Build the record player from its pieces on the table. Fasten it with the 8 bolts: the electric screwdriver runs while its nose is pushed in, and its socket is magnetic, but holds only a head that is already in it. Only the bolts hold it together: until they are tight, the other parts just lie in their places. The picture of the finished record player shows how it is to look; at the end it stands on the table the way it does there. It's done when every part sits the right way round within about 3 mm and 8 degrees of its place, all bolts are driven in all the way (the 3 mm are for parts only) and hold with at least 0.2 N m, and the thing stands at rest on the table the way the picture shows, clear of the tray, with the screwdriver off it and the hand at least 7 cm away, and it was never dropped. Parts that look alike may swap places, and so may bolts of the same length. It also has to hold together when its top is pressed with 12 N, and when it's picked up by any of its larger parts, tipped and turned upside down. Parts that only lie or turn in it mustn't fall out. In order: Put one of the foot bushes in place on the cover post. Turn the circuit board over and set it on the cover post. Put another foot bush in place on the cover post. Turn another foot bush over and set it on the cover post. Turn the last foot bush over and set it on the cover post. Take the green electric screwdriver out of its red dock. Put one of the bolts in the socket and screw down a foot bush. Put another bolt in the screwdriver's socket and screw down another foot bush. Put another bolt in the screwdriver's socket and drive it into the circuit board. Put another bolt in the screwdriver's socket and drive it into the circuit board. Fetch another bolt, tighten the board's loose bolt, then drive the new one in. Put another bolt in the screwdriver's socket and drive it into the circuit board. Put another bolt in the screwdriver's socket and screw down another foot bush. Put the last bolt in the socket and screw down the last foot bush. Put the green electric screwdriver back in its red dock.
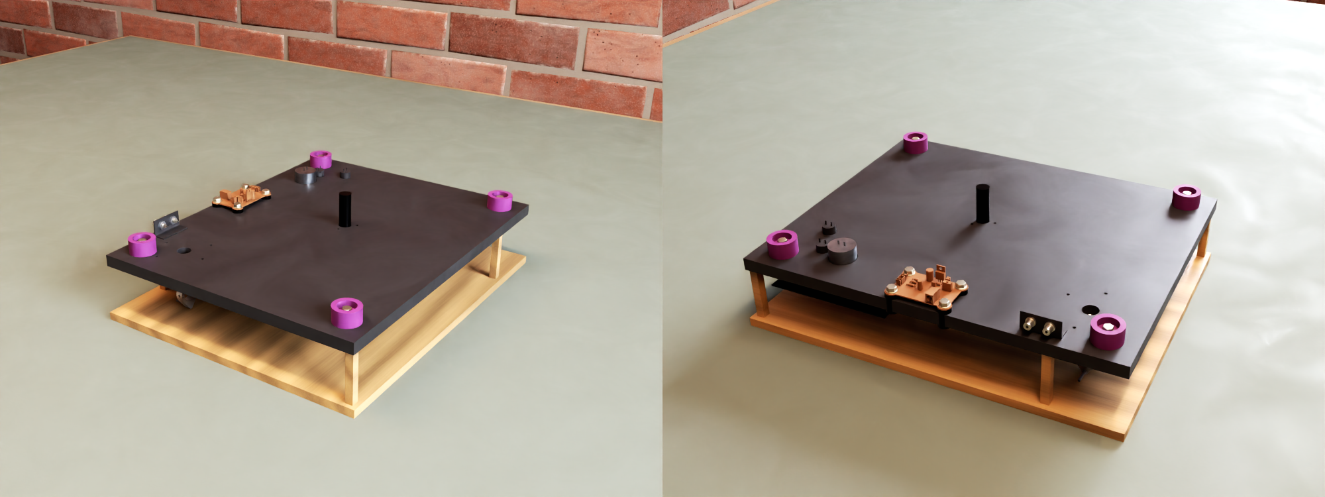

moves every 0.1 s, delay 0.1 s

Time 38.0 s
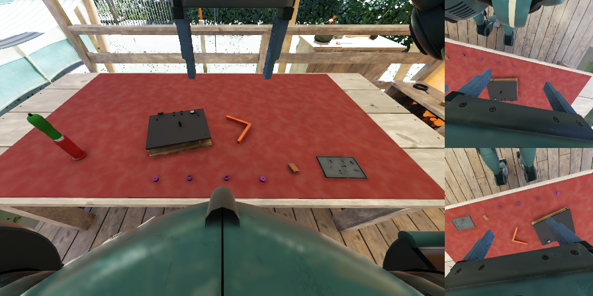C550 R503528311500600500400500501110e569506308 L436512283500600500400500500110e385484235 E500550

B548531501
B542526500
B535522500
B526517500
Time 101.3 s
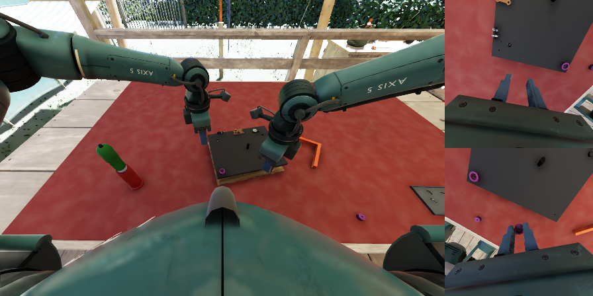C550 R534594309500600500564500577018e598505292 L484595339501600500523500403033e418518307 E500550

B500517500
B500513500
B500508500
hold
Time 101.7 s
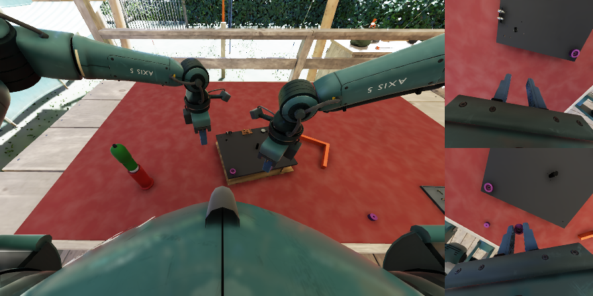C550 R534594309500600500564500577018e599505292 L484595339501600500523500403033e419518307 E500550

hold
hold
hold
hold
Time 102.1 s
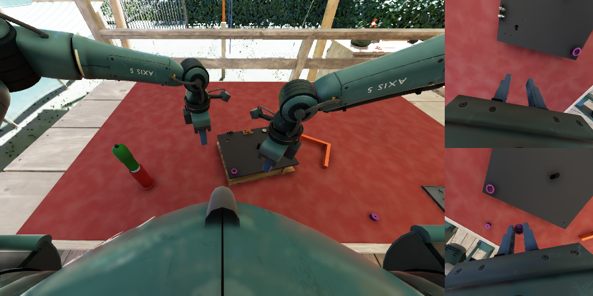C550 R534594309500600500564500577018e599505292 L484595339501600500523500403033e419518307 E500550

hold
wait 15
R502500501 L501500499
R509499505 L505500493
R518498511e517509492 L510500485
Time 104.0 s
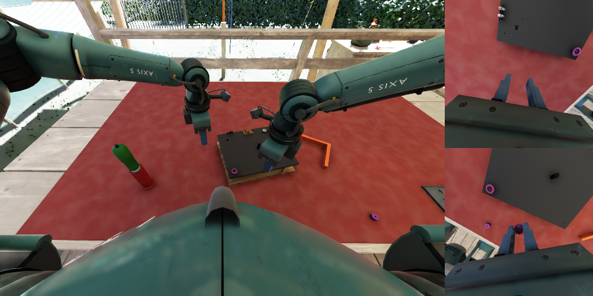C550 R536594310500600500564500577018e600505291 L485595338501600500523500403033e419518307 E500550

R529499517e528520487 L516500477
R537501521 L520502470
R543504525e530523481 L524504463
R543508525e526526483 L524505460500500500505
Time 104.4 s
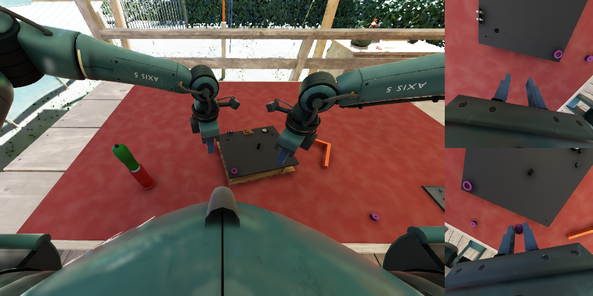C550 R550594319499600500564501577018e612513284 L493596326501600500523500403033e424516308 E500550

R536512520 L525508459
R526514515 L525510459
R515515509 L525511459499500500497
R506514504 L526512459
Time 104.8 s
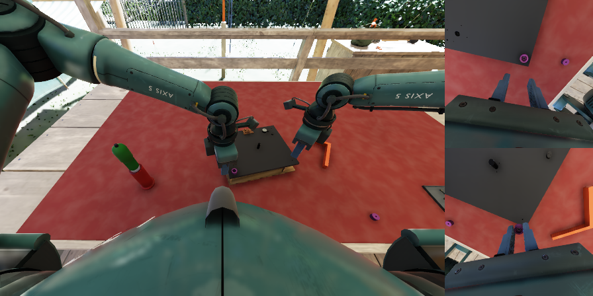C550 R562599325500600500564501577018e617520281 L503600309500600500523500403035e434515310 E500550

R501508501 L526514459e536501503
L526516459
R500500500 L524517462
L521518466
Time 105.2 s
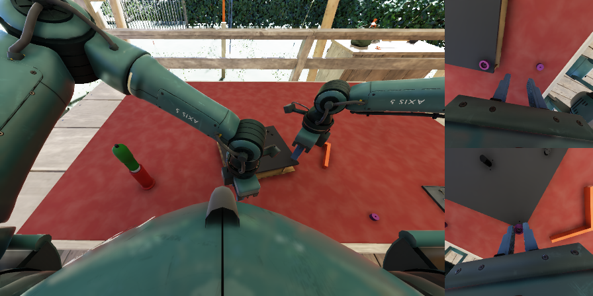C550 R562602326500600500564500577018e617521282 L514607291500600500523500403035e450517310 E500550

L516518474500500500504
L511518482
L505516491500500499497
L501513497
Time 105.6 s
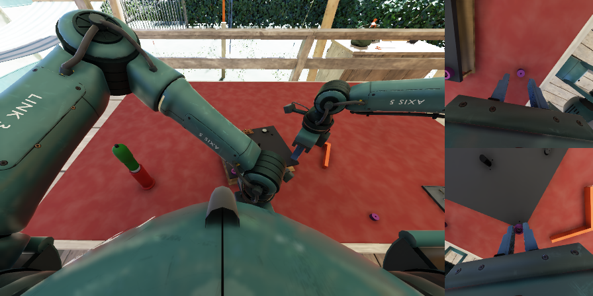C550 R562602326500600500564500577018e617521282 L519614283500600500523500403035e459522310 E500550

L500508499
L500503500
hold
hold
hold
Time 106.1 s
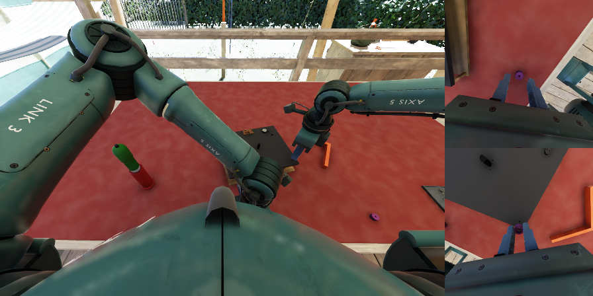C550 R562602326500600500564500577018e617521281 L519616283501600500523500403036e460523310 E500550

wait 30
R500504501
R500510502
R499513502e500512504
R499513501
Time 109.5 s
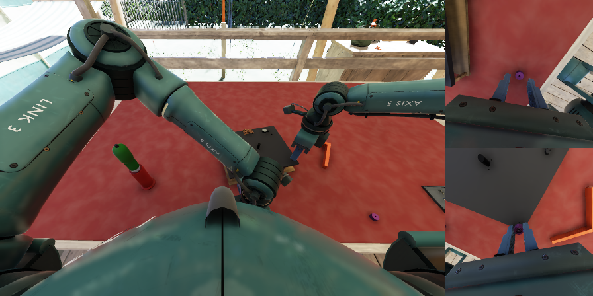C550 R562604326500600500564500577018e617523283 L519616283501600500523500403036e460523310 E500550

R500510500
R500507500
R500504500
hold
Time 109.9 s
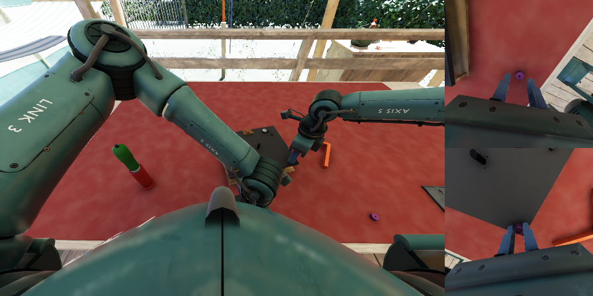C550 R562608326500600500564500577018e617525283 L519616283501600500523500403036e460523310 E500550

hold
R500500500
hold
hold
R500501500
R500502500
R500502500
R500500500
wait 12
R500500500500500500515 L500502500
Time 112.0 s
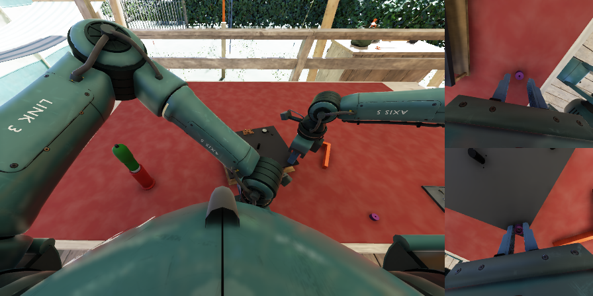C550 R562609326500600500564500577018e617525283 L519616283501600500523500403036e460523310 E500550

R500500500500500500511 L501506499
R500498501 L502510499
R500492501 L501511500
R500486501 L500509500
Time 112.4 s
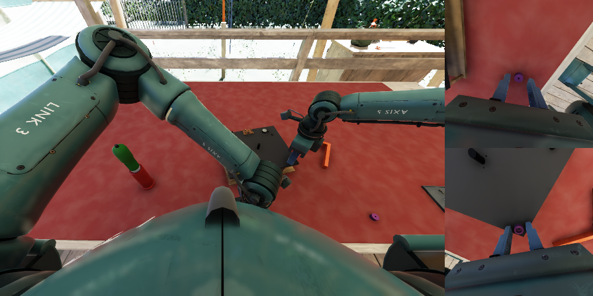C550 R562607327500600500564500577029e617525283 L519620283501600500523500403036e461525310 E500550

R500485500
R500489500
R500494500
hold
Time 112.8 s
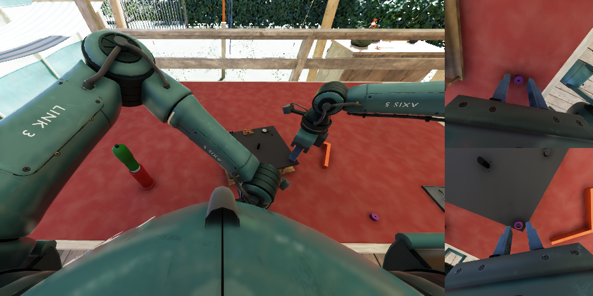C550 R562603327500600500564500577029e618523282 L519621283501600500523500403036e461526310 E500550

hold
hold
L500500500500500500464
hold
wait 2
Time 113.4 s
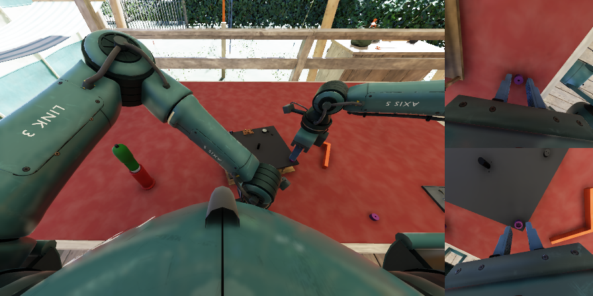C550 R562603327500600500564500577029e618523282 L519621283501600500523500403021e461526310 E500550

hold
hold
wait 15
R497497499500503502500 L500496500
R491490497500507507500 L500488500500500499500
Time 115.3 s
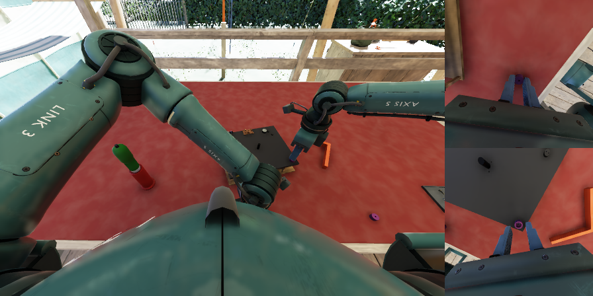C550 R562603327500600500564500577029e618523282 L519621283501600500523500403018e461526310 E500550

R483482494499513513500 L498479502500499496500
R477474492497519519500 L496472505500497491500
R471469491495524523500 L494465510499495484500
R467467489492526526500 L492459514498493478500
